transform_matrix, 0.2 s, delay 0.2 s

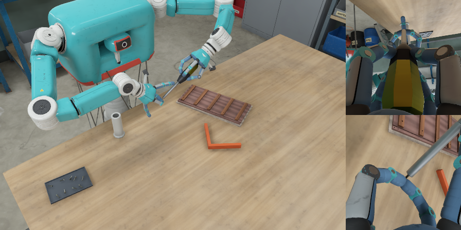R 398 10 100, 13 72 -68, 98 -18 0, 0, tips 0 -5 110, 87 0 116, 0 4 110, -86 0 116. L 417 125 187, -14 -80 -59, 85 21 -49, 26, tips 0 21 120, 21 0 121, 0 -18 120, -18 0 120. Base. Camera 1157 -585 903, -55 48 -68, 66 75 0
right matrix: 0.122 0.984 0.127 0.398 0.668 -0.176 0.723 0.010 0.734 -0.004 -0.679 0.100; gripper: 0.000; thumb: 0.000 -0.005 0.110; index: 0.087 0.000 0.116; middle: 0.000 0.004 0.110; ring: -0.086 0.000 0.116
left matrix: -0.510 0.849 -0.141 0.417 0.566 0.207 -0.798 0.125 -0.648 -0.486 -0.586 0.187; gripper: 0.026; thumb: 0.000 0.021 0.120; index: 0.021 0.000 0.121; middle: 0.000 -0.018 0.120; ring: -0.018 0.000 0.120
base: 0.000 0.000 0.000

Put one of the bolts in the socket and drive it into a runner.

right matrix: 0.122 0.984 0.127 0.398 0.669 -0.176 0.722 0.010 0.733 -0.004 -0.680 0.099; thumb: 0.000 -0.004 0.109; middle: 0.000 0.002 0.109
left matrix: -0.509 0.849 -0.140 0.418 0.564 0.206 -0.800 0.137 -0.650 -0.486 -0.584 0.194; gripper: 0.012; thumb: 0.001 -0.002 0.107; index: -0.019 0.001 0.089; middle: 0.005 0.015 0.094; ring: 0.016 0.001 0.092
